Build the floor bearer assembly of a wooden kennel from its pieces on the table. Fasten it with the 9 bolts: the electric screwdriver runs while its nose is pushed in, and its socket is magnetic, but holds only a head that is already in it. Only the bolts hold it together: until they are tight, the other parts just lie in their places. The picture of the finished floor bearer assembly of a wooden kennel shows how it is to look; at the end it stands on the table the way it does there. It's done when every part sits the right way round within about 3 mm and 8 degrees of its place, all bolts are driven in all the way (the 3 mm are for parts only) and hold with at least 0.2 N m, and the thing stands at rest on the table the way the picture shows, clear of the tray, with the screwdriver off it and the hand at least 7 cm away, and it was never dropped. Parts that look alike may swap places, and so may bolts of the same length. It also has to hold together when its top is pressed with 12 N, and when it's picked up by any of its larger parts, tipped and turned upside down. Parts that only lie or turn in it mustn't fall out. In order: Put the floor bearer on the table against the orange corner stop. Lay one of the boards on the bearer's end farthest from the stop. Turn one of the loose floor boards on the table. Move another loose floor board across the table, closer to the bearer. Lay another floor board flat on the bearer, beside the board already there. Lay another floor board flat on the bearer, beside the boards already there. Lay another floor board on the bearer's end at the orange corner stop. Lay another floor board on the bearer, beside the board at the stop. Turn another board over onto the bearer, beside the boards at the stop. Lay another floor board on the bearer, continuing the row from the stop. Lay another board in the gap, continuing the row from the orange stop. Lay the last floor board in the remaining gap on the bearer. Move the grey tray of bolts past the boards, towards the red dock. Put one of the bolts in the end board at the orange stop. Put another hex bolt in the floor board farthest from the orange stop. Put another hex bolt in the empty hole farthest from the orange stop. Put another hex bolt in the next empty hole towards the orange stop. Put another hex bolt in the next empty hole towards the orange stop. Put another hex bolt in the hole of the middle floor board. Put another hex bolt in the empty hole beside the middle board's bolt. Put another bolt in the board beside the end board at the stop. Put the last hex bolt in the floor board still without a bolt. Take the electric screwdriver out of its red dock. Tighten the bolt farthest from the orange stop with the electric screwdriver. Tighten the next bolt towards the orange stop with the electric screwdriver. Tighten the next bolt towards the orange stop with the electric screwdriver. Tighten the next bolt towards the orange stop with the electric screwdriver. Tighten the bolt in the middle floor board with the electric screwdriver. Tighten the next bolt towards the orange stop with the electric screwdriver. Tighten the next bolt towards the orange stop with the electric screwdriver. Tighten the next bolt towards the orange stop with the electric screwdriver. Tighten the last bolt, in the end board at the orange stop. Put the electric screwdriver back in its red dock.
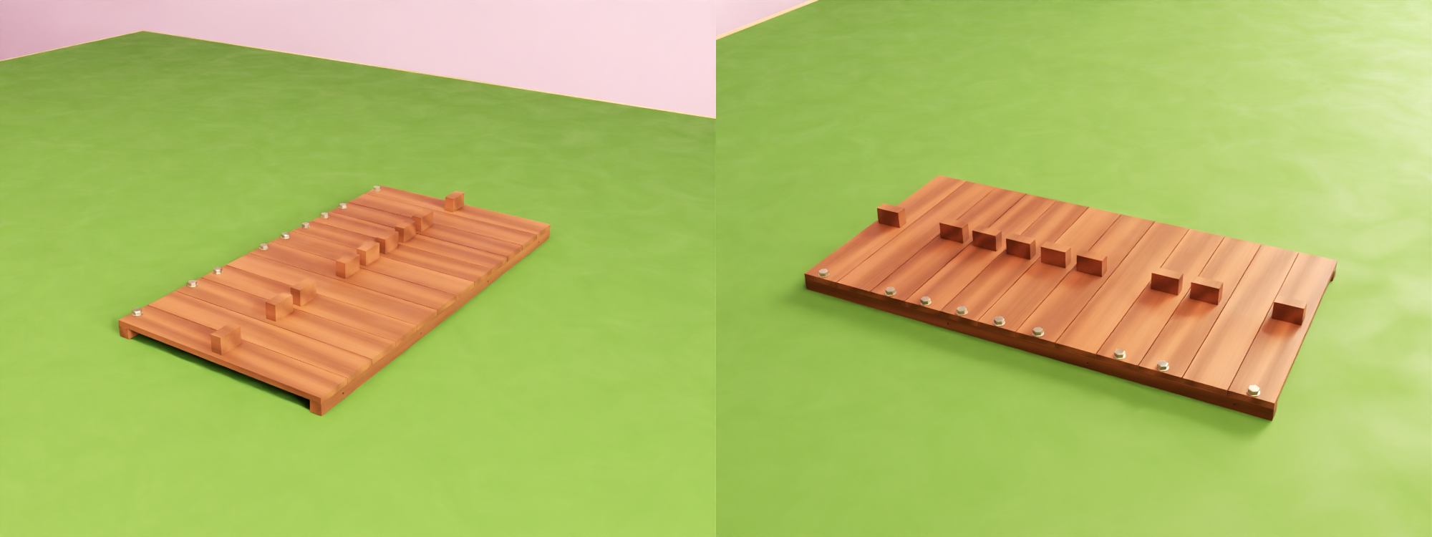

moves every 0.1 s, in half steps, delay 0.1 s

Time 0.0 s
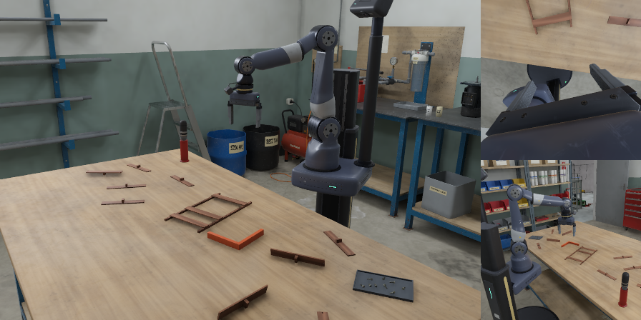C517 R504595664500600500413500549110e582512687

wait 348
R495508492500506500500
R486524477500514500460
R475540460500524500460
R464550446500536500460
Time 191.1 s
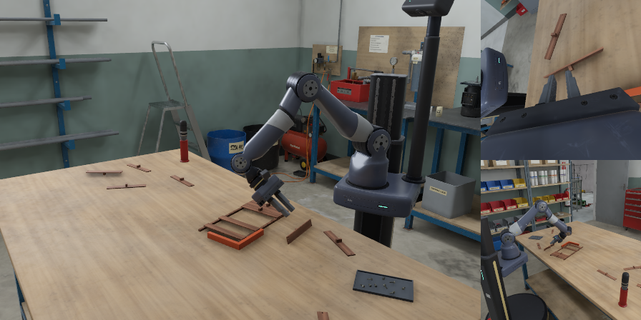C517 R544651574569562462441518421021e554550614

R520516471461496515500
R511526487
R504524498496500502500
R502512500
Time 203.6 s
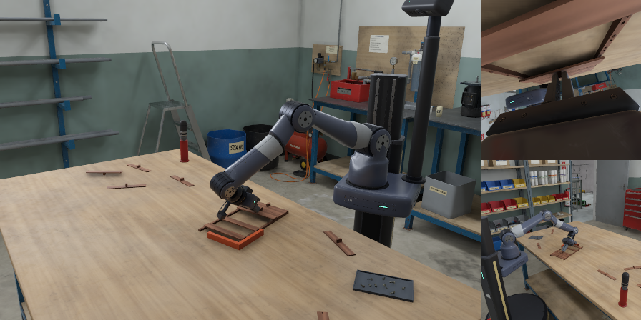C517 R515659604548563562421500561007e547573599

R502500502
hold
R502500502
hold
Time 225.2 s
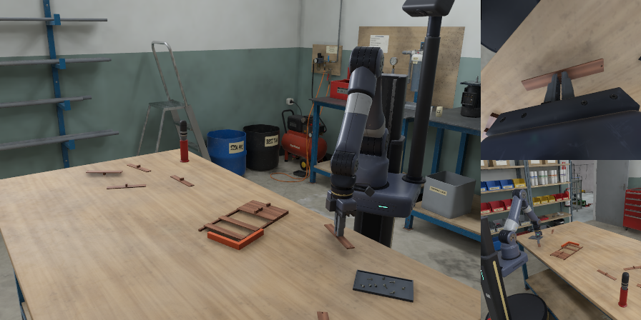C517 R576654553501600500517500401007e600527596

R420454509500562500500
R402474510500566500500
R401488512500568500500
R401494512500570500500
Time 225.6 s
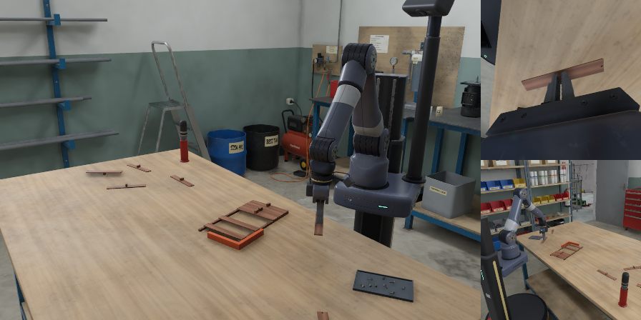C517 R557647555501600500468500405007e593527600

R404496510500570500500
R408496510502572500500
R411498512502570502500
R411500512500570502500
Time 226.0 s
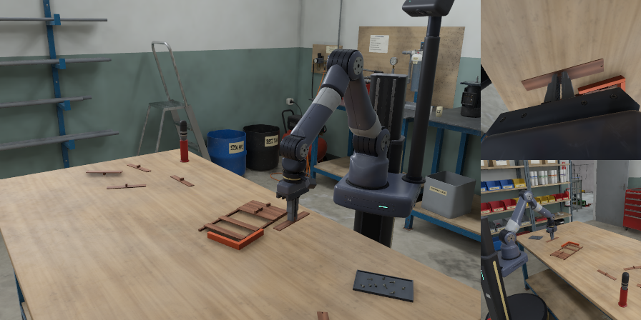C517 R536647558501600500423501436007e582532600

R410500510500570500500
R410502510500572500500
R412502508500570502500
R410500508500570502500
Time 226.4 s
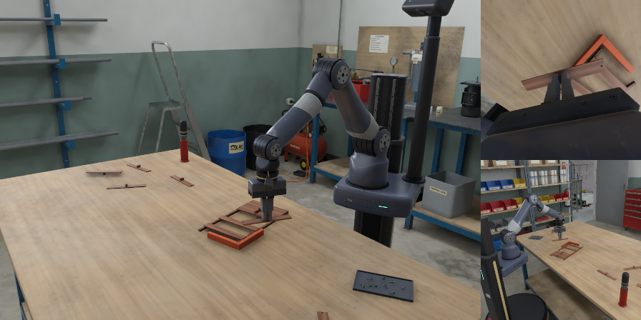C517 R516647559501600500401501485007e571540600

R406498508500570502500
R400502510500570502500
R399510513500568500500
R407520512498560500500
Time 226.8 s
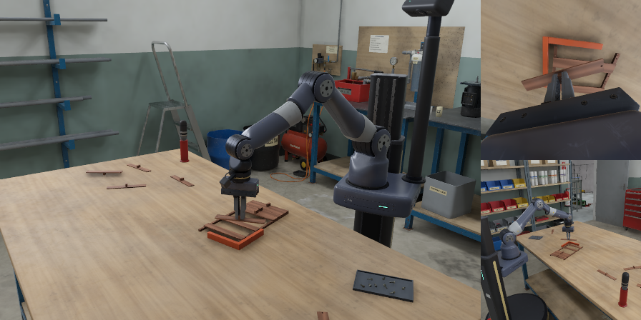C517 R495648561501600500407501537007e559552600

R426532509498550502500
R452538507500536502500
R478534503
R494524502500504502500
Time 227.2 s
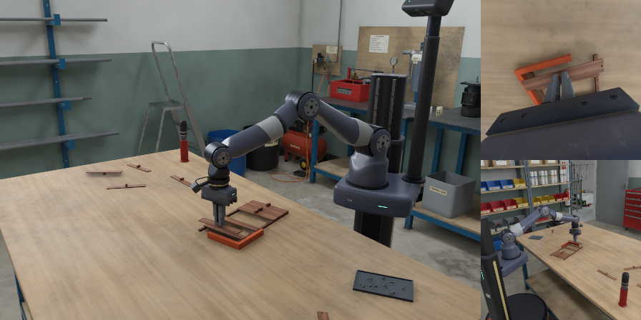C517 R483656563501600500421501561007e551565600

hold
R502500500
hold
hold
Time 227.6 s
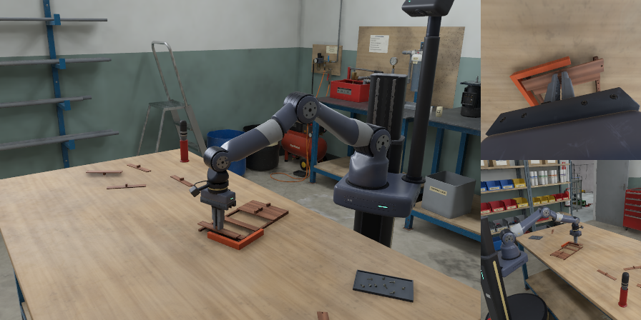C517 R483658563500600500421500561007e551565600

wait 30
R502502502
R502506502
R502508502
R500508502
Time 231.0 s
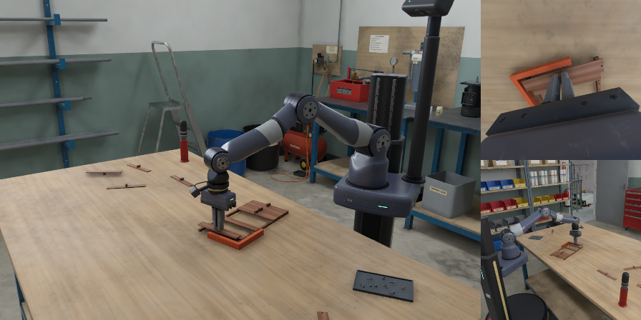C517 R483659563500600500421500561007e551566600

R500508504
R500506504
R502504502500500502500
R502502500
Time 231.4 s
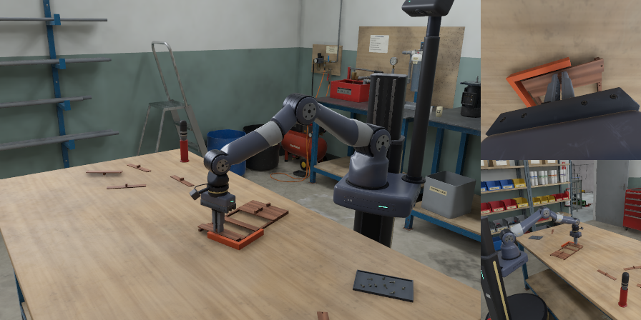C517 R483661563500600500421500561007e550566600

R502500500
R502500500
R502500500
R502500500
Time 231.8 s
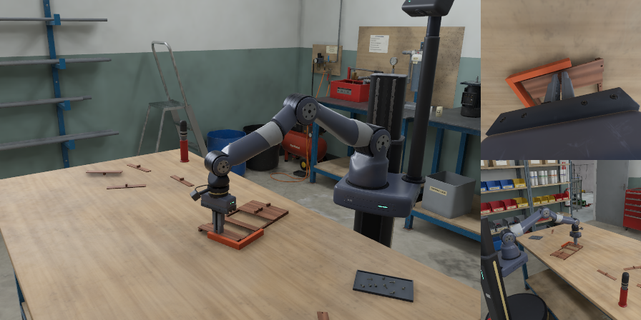C517 R483661563499600500421499561007e551566599

R502500502
R502502502
R502502502
R502502504
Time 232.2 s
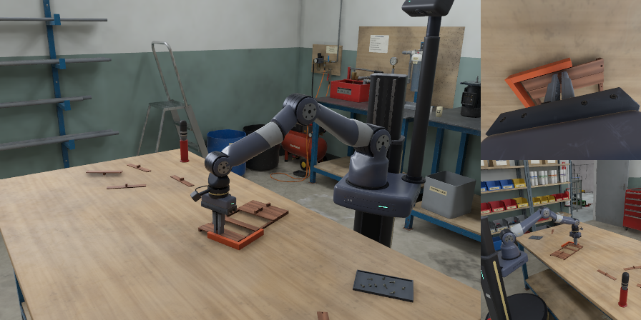C517 R483662563499600500421499561007e550567599

hold
hold
hold
R502500500
